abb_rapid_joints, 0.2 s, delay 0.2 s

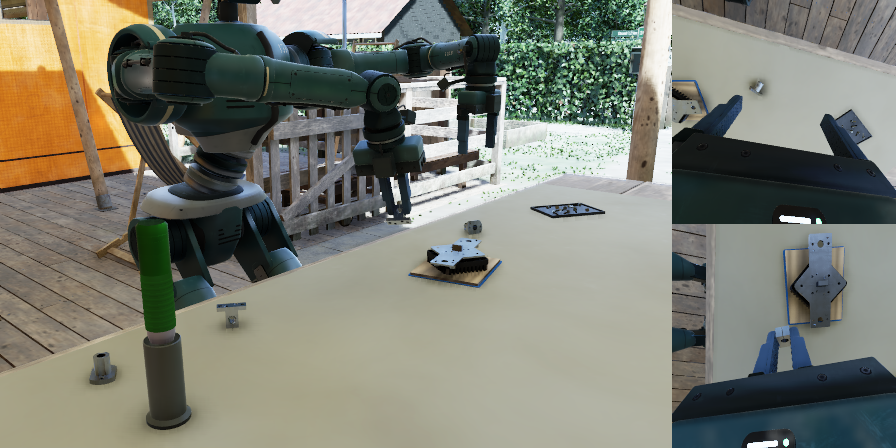R joints 93 23 -98 93 -82 67 -44, 467 5 125, 2 30 -96, 92 36 13, 17. L joints 106 78 -100 109 -85 94 -149, 396 391 183, 0 0 -100, 0 100 0, 110. Torso joints 332. Base. Camera 1084 -836 379, -65 71 -26, 74 67 -1
T_ROB_R: MoveAbsJ [93.0,22.6,-98.0,93.1,-82.4,66.5,-43.7], vmax, fine, tool0;
T_ROB_R: g_MoveTo 17.4;
T_ROB_L: MoveAbsJ [105.8,78.1,-99.7,109.3,-85.0,94.4,-148.9], vmax, fine, tool0;
T_ROB_L: g_MoveTo 110.0;
Set_torso [332.2];
Set_base [0.0,0.0,0.0];

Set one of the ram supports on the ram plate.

T_ROB_R: MoveAbsJ [76.9,18.1,-84.3,72.4,-64.8,58.7,-64.0], vmax, fine, tool0;
T_ROB_R: g_MoveTo 0.2;
T_ROB_L: MoveAbsJ [105.8,78.2,-99.7,109.3,-85.1,94.4,-148.9], vmax, fine, tool0;
Set_base [0.1,0.1,0.0];
